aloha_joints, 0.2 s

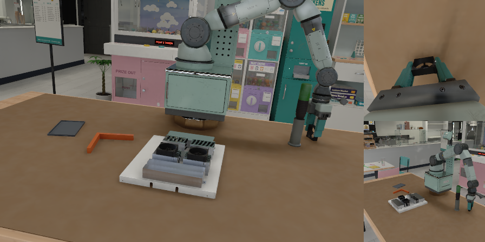R joints -91 59 -4 95 7 26 153, 18 477 36, 0 0 -100, 95 33 0, 54. Camera 1210 152 428, -93 -17 -33, -20 98 7
[-1.581, 1.035, -0.064, 1.660, 0.127, 0.454, 2.671, 0.57]

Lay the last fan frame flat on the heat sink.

[-1.581, 1.035, -0.064, 1.660, 0.127, 0.453, 2.671, 0.47]
